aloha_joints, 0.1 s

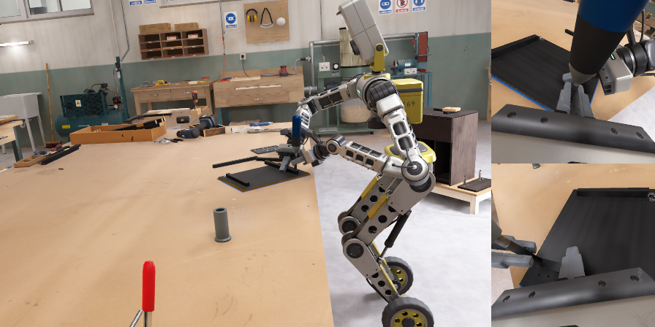R joints 72 18 -101 100 -148 30 47, 435 132 23, 36 73 -58, 90 -44 0, 0. L joints -22 34 -2 139 -139 44 -6, 379 158 60, 75 -52 -42, -56 -83 4, 10. Torso joints 313. Base. Camera 317 1846 521, 15 -95 -26, -99 -13 -8
[-0.390, 0.600, -0.040, 2.431, -2.432, 0.763, -0.113, 0.09, 1.253, 0.321, -1.763, 1.754, -2.589, 0.528, 0.821, 0.00, 0.313, 0.000, 0.000, 0.000]

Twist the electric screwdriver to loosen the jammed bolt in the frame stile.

[-0.384, 0.601, -0.035, 2.431, -2.441, 0.765, -0.115, 0.00, 1.249, 0.304, -1.794, 1.720, -2.562, 0.536, 0.812, 0.00, 0.312, 0.000, 0.000, 0.000]
